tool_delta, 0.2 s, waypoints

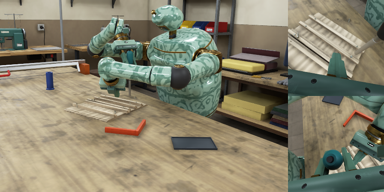R -55 224 1350, 35 80 -49, -81 0 -58, 29. L -119 360 1338, 12 71 70, 99 0 -17, 0. Base. Camera 439, 0 26 96, 100 -2 0

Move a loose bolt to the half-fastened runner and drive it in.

R501498500500500500472 L500500500 B500500500
